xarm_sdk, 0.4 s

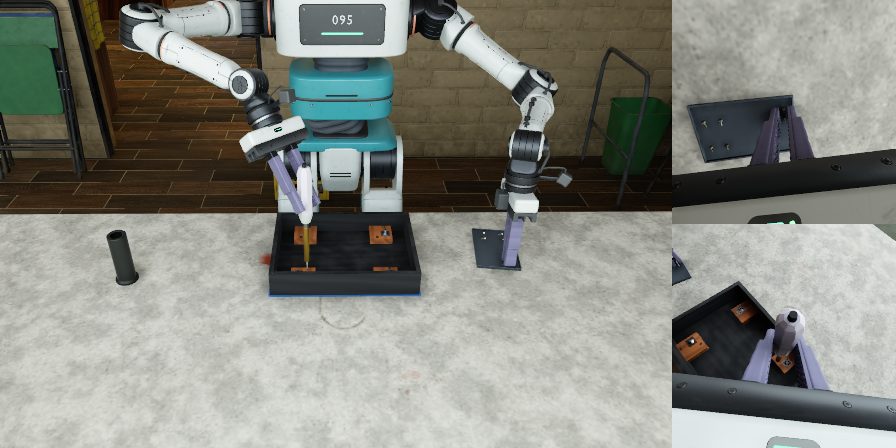R 580 -78 190, 48 43 -77, 67 -74 0, 28. L 538 363 21, 13 0 -99, 99 -5 13, 12. Base. Camera 1538 -31 781, -83 1 -56, 1 100 0
right.set_servo_cartesian([580.1, -78.2, 190.2, 179.7, -39.9, 42.3])
right.set_gripper_position(186)
left.set_servo_cartesian([538.5, 362.8, 21.0, 172.3, -0.2, 86.9])
left.set_gripper_position(77)
base.move(0.0, 0.0, 0.0)

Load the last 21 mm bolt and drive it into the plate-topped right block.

right.set_servo_cartesian([580.2, -78.3, 187.0, 179.7, -40.0, 42.3])
right.set_gripper_position(1)
left.set_servo_cartesian([538.4, 362.8, 18.0, 172.2, -0.2, 86.9])
left.set_gripper_position(43)
